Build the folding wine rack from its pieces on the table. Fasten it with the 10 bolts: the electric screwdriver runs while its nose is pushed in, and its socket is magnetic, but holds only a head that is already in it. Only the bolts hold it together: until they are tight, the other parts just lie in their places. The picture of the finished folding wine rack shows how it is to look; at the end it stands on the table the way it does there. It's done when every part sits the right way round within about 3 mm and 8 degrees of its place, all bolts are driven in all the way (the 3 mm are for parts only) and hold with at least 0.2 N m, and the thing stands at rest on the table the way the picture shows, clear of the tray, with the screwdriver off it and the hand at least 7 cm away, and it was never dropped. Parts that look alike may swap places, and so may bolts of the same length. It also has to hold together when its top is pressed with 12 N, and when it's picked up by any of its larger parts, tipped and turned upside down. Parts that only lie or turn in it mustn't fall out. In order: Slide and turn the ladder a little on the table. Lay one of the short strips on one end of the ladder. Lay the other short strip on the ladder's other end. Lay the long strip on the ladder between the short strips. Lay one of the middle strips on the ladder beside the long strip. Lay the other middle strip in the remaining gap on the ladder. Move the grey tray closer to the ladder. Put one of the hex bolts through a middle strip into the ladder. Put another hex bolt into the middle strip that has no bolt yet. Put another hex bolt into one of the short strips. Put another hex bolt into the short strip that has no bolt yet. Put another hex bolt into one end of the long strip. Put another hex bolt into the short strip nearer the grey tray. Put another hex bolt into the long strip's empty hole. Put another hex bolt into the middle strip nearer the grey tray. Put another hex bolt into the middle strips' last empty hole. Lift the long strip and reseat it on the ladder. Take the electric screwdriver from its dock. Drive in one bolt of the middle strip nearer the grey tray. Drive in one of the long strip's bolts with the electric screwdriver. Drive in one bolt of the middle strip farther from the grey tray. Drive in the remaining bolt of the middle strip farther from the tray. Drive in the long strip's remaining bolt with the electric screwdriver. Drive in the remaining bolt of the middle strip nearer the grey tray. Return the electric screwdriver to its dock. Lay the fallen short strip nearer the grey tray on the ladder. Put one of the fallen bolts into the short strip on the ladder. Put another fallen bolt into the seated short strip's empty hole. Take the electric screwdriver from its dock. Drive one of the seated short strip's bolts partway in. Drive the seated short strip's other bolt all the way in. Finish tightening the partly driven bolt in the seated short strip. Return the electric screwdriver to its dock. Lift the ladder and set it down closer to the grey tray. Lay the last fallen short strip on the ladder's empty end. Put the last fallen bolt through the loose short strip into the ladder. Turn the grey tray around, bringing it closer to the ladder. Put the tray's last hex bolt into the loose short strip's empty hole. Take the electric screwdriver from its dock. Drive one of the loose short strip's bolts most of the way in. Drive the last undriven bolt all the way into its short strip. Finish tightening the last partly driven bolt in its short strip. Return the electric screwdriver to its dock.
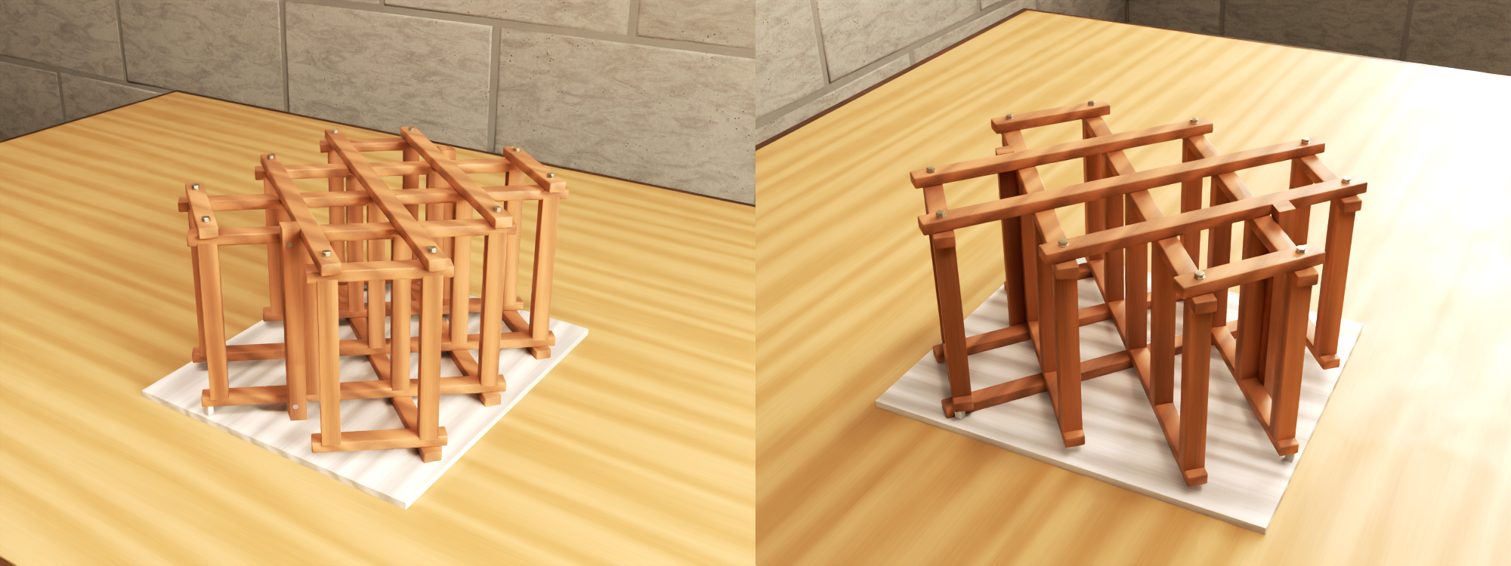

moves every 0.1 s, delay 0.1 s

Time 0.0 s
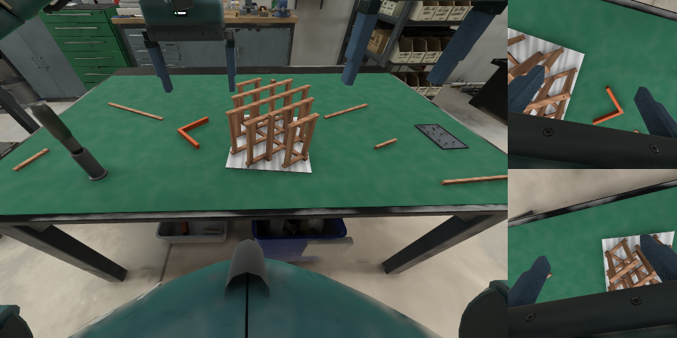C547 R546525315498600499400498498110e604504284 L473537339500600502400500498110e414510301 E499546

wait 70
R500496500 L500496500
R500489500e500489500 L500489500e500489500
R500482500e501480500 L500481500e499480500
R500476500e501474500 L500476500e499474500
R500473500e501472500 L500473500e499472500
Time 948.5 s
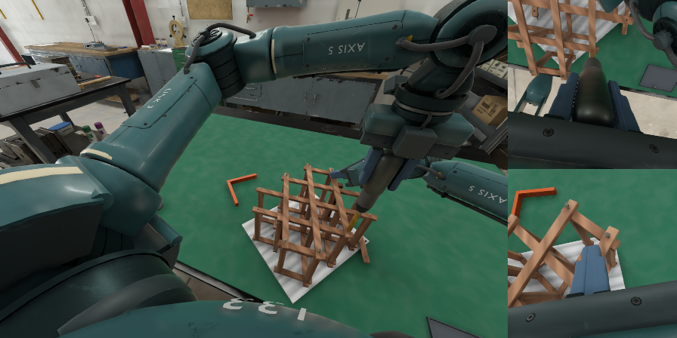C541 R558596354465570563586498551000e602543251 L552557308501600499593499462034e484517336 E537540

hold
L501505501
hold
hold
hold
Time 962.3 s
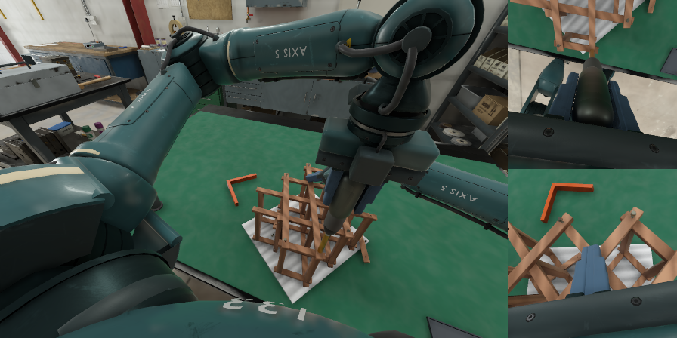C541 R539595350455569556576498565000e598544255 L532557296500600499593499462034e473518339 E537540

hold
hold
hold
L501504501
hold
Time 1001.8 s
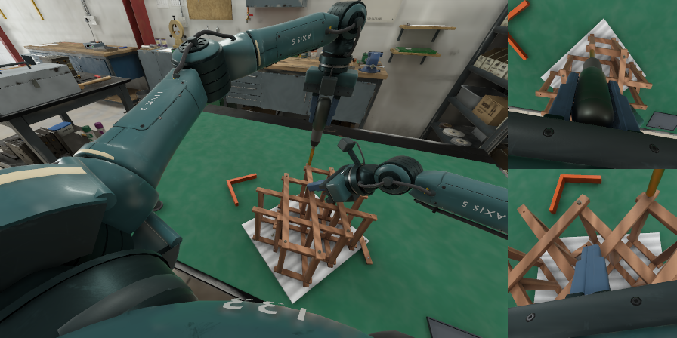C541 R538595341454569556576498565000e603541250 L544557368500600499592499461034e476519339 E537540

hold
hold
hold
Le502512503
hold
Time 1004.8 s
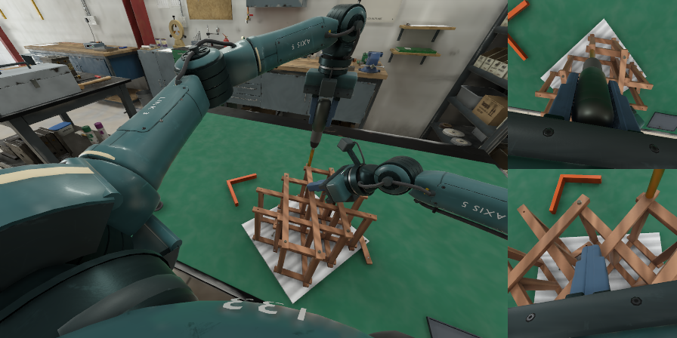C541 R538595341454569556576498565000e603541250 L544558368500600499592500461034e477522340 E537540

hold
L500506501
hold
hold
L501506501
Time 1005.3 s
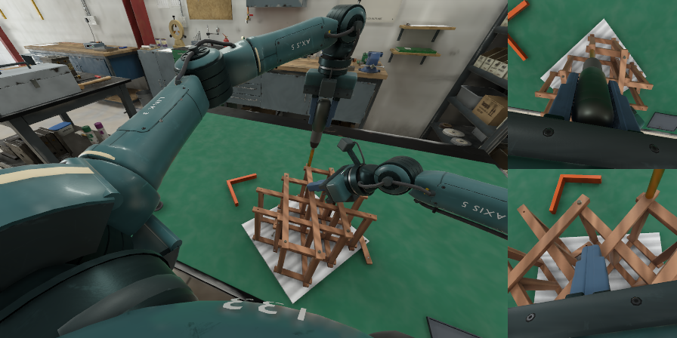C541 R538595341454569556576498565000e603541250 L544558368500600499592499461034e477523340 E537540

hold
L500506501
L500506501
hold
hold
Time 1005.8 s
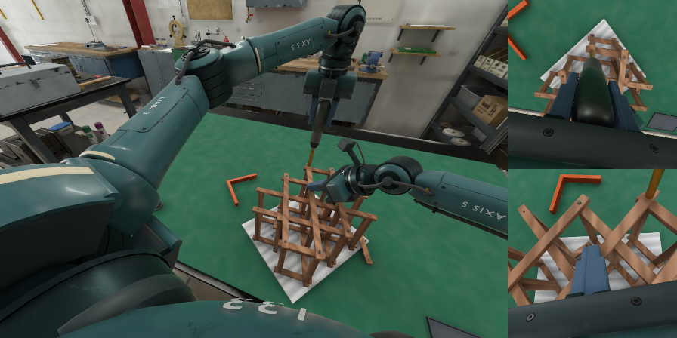C541 R538596341454569556576498565000e603541250 L544558368500600499592499462034e477523340 E537540

hold
hold
Le501511502
hold
L500505501
L500502501
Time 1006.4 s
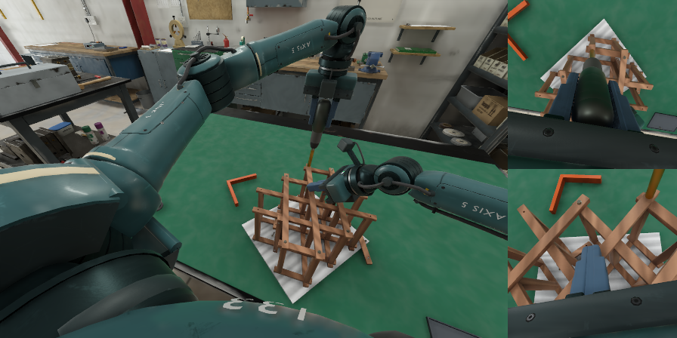C541 R538596341454569556576498565000e603541250 L544558368500600499592500461034e477525340 E537540

L500500501
L501498501
L501497501
L500495500
L500491500
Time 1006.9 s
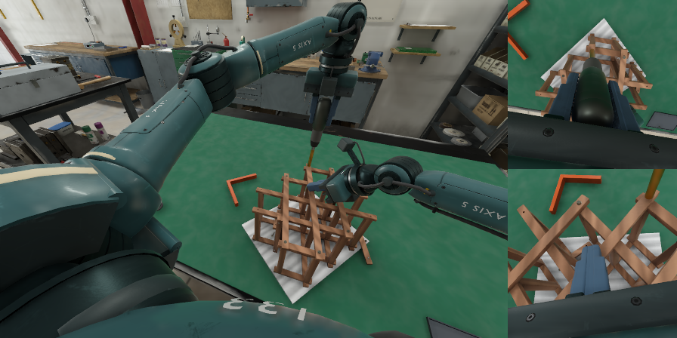C541 R538596341454569556576498565000e603541250 L544557368500600499592500462034e478524340 E537540

L500488500
L500491500
hold
hold
hold
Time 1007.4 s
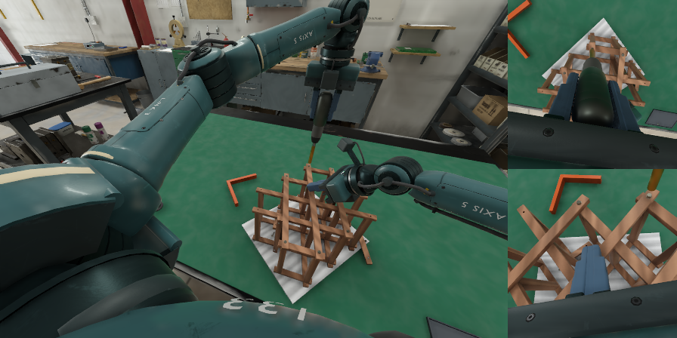C541 R538596341454569556576498565000e603541250 L543554367500600499592499461034e478522339 E537540

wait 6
L501498501
L502496500
L506494498
L512493496
L521494492
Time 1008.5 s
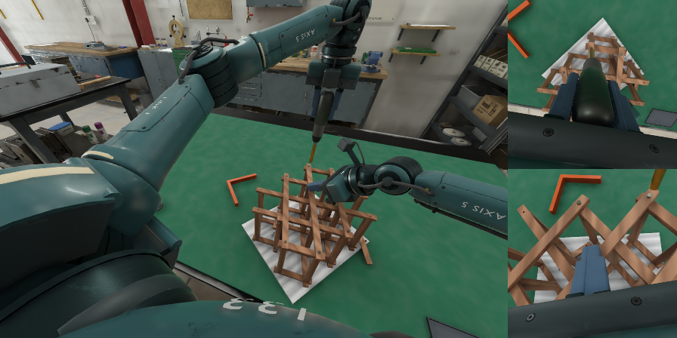C541 R538596341454569556576498565000e603541250 L545553367500600499592499461034e480522338 E537540

L527496489
L529499488
L526500490
L519500493500499500500
L511499496
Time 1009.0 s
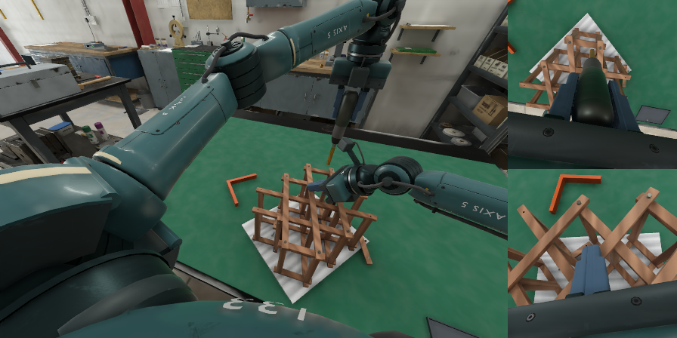C541 R538596341454569556576498565000e603541250 L557551362500600499592500461034e493520332 E537540

hold
hold
L500500501
hold
hold
hold
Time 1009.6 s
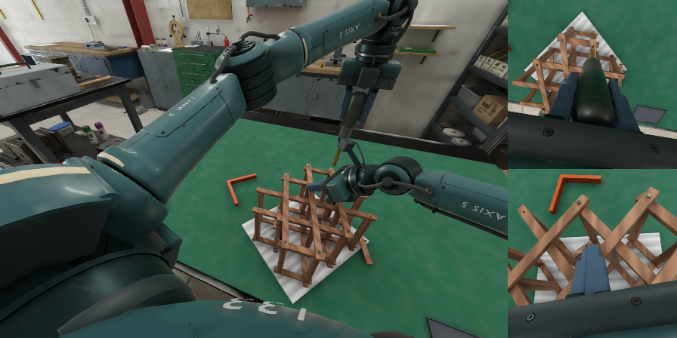C541 R538596341454569556576498565000e603541250 L560551360500600499593500462034e496519330 E537540

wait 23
L500500501
L501504502
L501508504
L502510504
L501509503
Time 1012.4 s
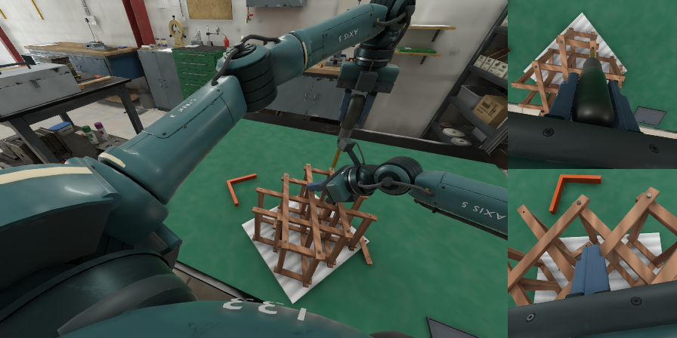C541 R538596341454569556576498565000e603541250 L560554361500600499593499462034e496520330 E537540

L501508502
L500507502
L500506501
L500507500
hold
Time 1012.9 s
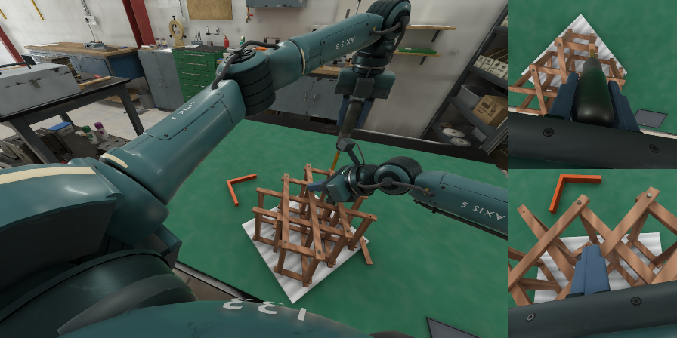C541 R538596341454569556576498565000e603541250 L561556362500600499593499462034e496522331 E537540

hold
hold
hold
L500505501
hold
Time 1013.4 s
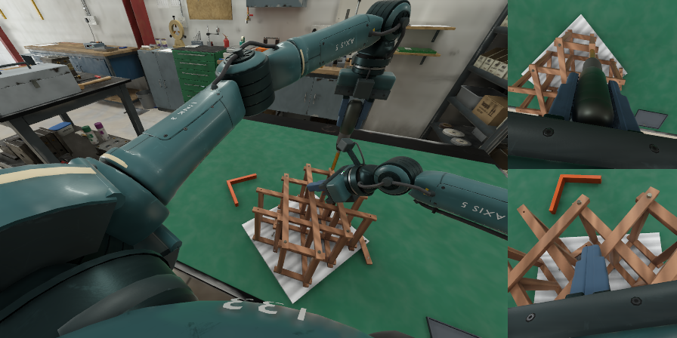C541 R538596341454569556576498565000e603541250 L561557362500600499593499462034e495522331 E537540

L500506501
hold
hold
hold
hold
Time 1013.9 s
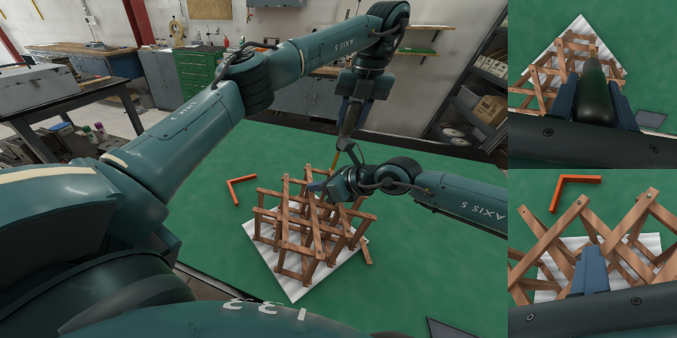C541 R538596341454569556576498565000e603541250 L561557362501600499593499462034e495523332 E537540

hold
L501505501
hold
L501506501
hold
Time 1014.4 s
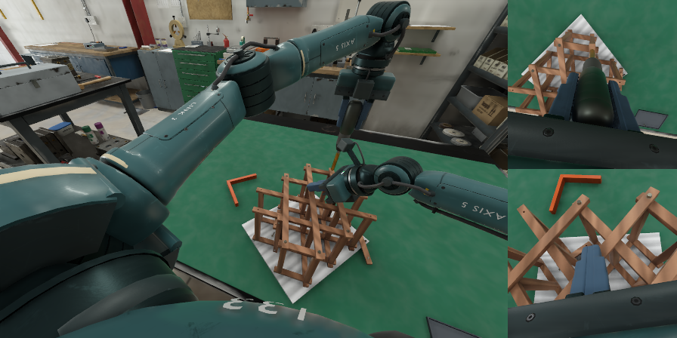C541 R538596341454569556576498565000e603541250 L561557362500600499593499462034e495523331 E537540

hold
hold
hold
hold
hold
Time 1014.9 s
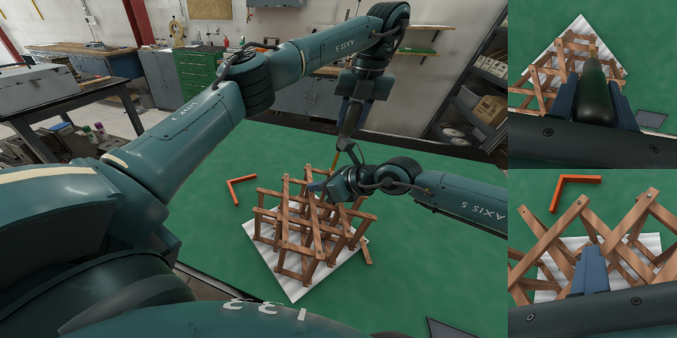C541 R538596341454569556576498565000e603541250 L561557362500600499593499462034e496523331 E537540

hold
hold
hold
hold
hold
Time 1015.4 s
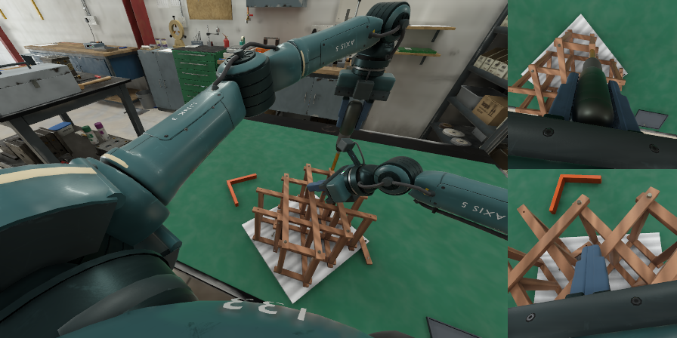C541 R538596341454569556576498565000e603541250 L561557362500600499593499462034e496523331 E537540

hold
hold
L501506501
hold
hold
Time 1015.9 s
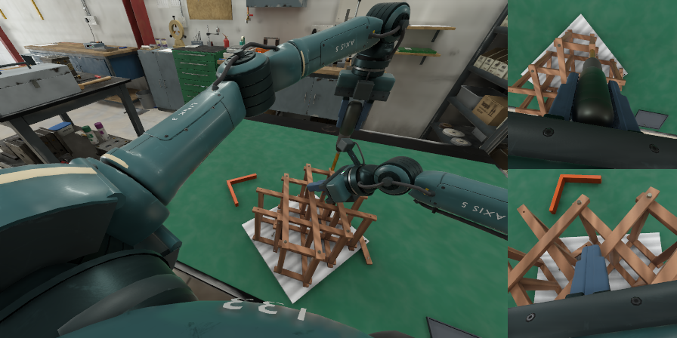C541 R538596341454569556576498565000e603541250 L561558362500600499593499462034e496523331 E537540

hold
hold
hold
L500506501
hold
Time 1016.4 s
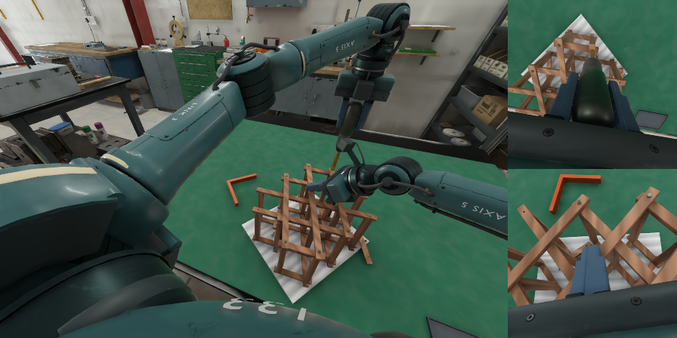C541 R538596341454569556576498565000e603541250 L561558362500600499593500462034e496523331 E537540

hold
hold
hold
hold
L501506501
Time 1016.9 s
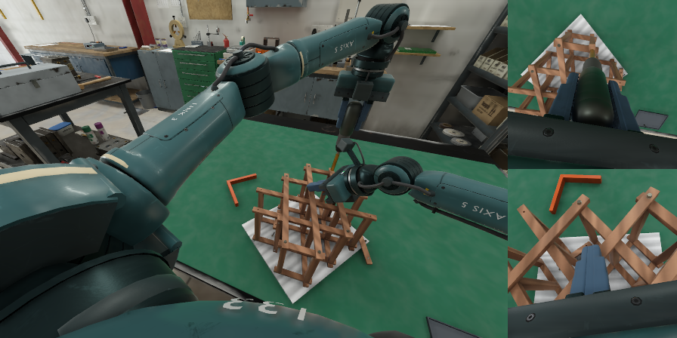C541 R538596341454569556576498565000e603541250 L561558362500600499593499462034e495523332 E537540

hold
hold
hold
hold
L501506501
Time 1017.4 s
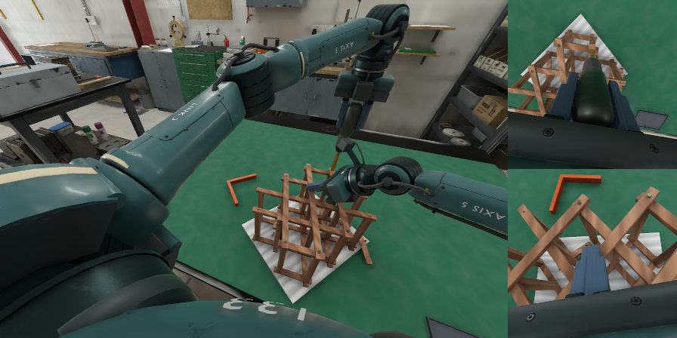C541 R538596341454569556576498565000e603541250 L561558362500600499593499462034e495523332 E537540

hold
hold
hold
L500506501
hold
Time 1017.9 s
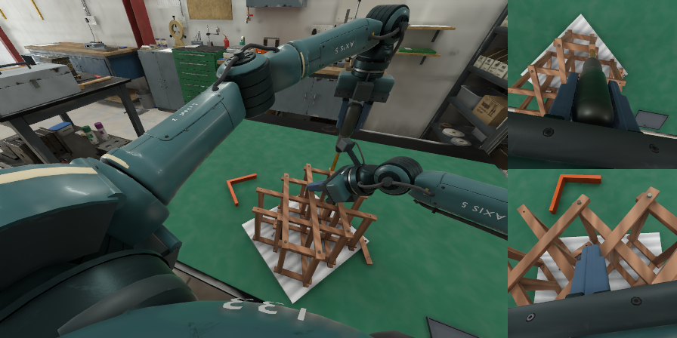C541 R538596341454569556576498565000e603541250 L561558362500600499593499462034e496523331 E537540

hold
hold
hold
hold
L501506501
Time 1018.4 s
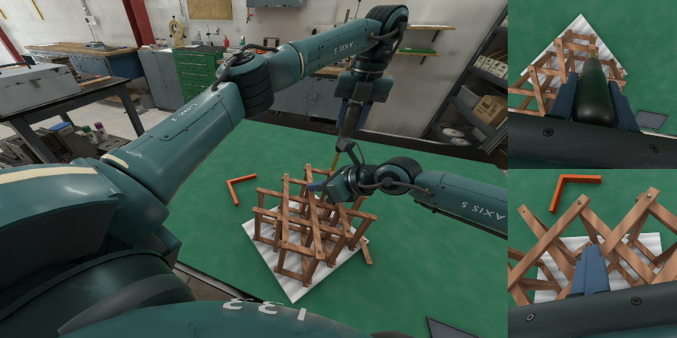C541 R538596341454569556576498565000e603541250 L561558362500600499593499462034e495523332 E537540

hold
hold
hold
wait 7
L501503501
L500501501
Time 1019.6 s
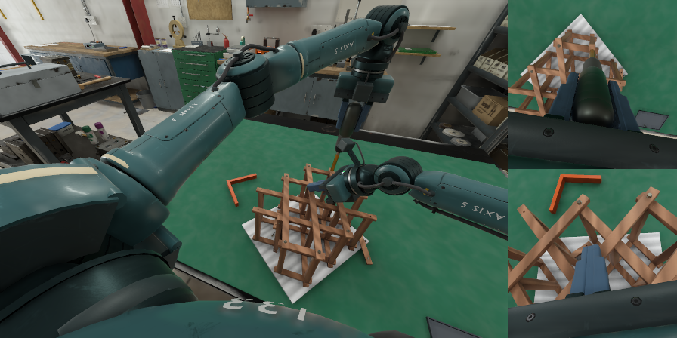C541 R538596341454569556576498565000e603541250 L561558362500600499593499462034e495523332 E537540

L500499501
L500498502
L500496501
L500493501
L500490500
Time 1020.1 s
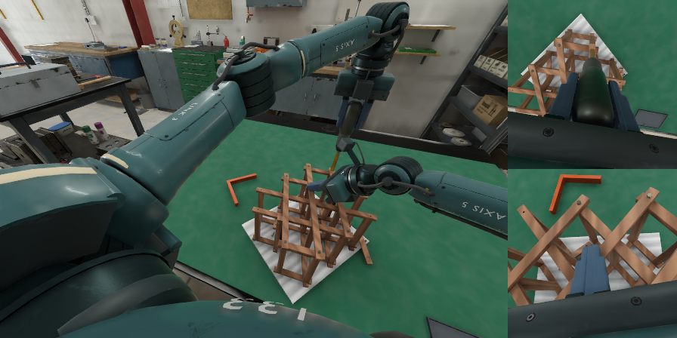C541 R538596341454569556576498565000e603541250 L561558362500600498593499462034e496523331 E537540

L500489500
L501494500
hold
hold
hold
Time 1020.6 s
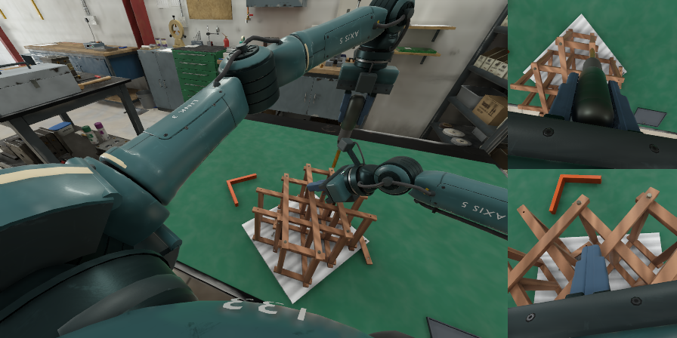C541 R538596341454569556576498565000e603541250 L561554362500600499593499462034e497521330 E537540

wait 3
L500497501
R500506499 L500493501
R500503499 L500485500
R500498499 L500478500
R500491498 L500478500
R501484498 L500484500
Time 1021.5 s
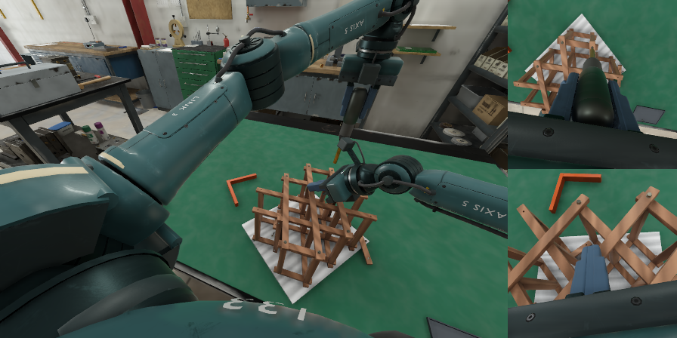C541 R538595340455570555576498565000e603541249 L561548362500600498593499462034e499517327 E537540

R503479497 L500492500
R504476496
R504475495
R503478495
R503484497
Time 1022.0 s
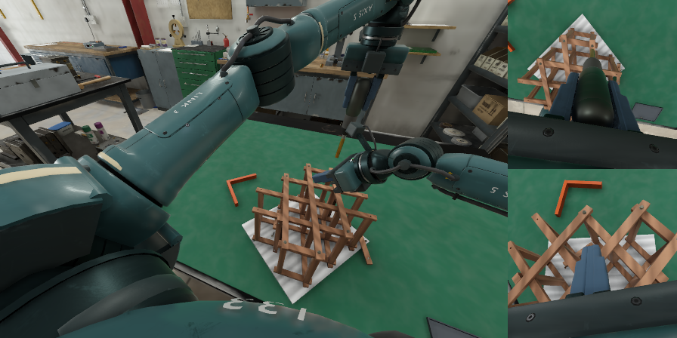C541 R539584339455571555576498565000e604535247 L561544362500600498593500462034e501515324 E537540

R502489498
hold
hold
hold
R500500500
hold
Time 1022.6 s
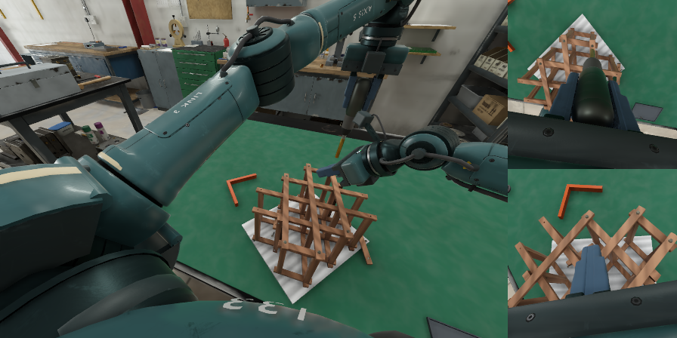C541 R540579338455571554576498565000e605533246 L561544362500600498593500462034e501515324 E537540

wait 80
L499499500
R501498498 L496499502500499500500
R503495496 L491499504500497500500
R508491491 L480499509500494500500
R514489485499500499500 L470499514500491500500
R522491475496500496500 L461500518500488499500
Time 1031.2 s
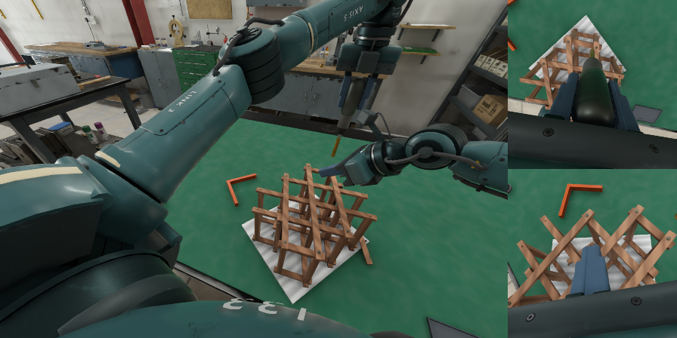C541 R542578336455571554576498565000e607532244 L557545364500600499594500466034e496516328 E537540

R529495467493500493500 L459502519500486499500
R534499462491500492500e515485471 L462508517500486500500e460502516
R535501461491499492500 L469517514499486501500
R536501459491499492500 L476530511499486500500
R536501460491500492500 L483539508500487500500
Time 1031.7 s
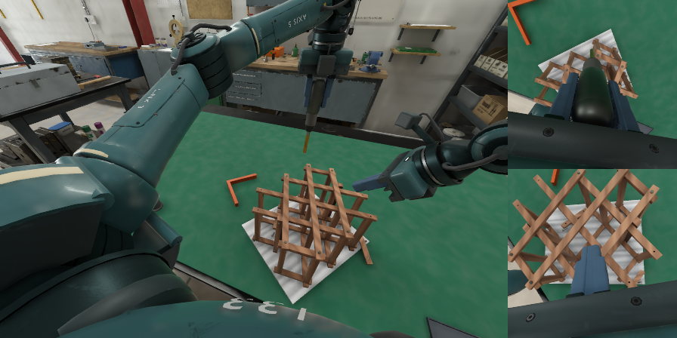C541 R555575321462580547576498565000e615526230 L539548372501600499599499487034e475518339 E537540

R536501460490500492500 L487540506500488500500e479517507
R536501459490500492500e508491468 L490535504500489500500
R536501457490500492500 L494525503500492500500
R536500457491499492500 L497513501500496500500
R536501458491499492500 L499505500500498500500
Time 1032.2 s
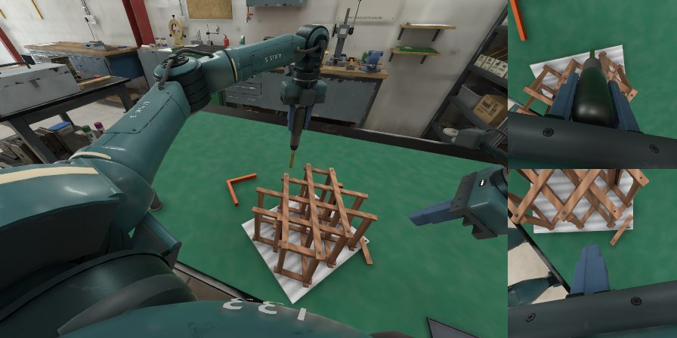C541 R576575297475592532575498566000e620522212 L531567376501600499599499511034e465526342 E537540

R536500459490500492500
R536500459490500492500e501497471
R537500459491499491500
R536500459491499491500
R536500460491500492500
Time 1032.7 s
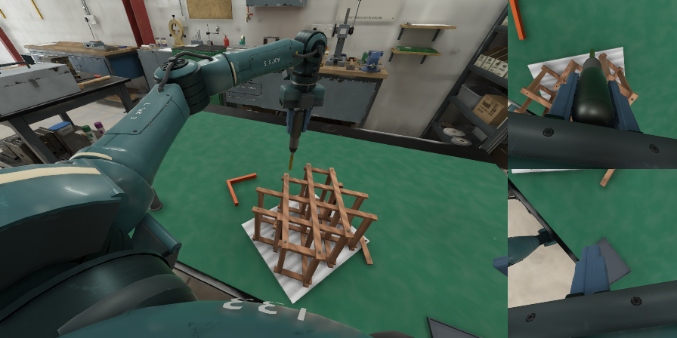C541 R594574275488598516574498567000e621521195 L531569376501600499599499513034e465527343 E537540

R534500462491500493500
R530500466492500493500e498501478
R521500476494500495500
R513499485496500497500
R506500494
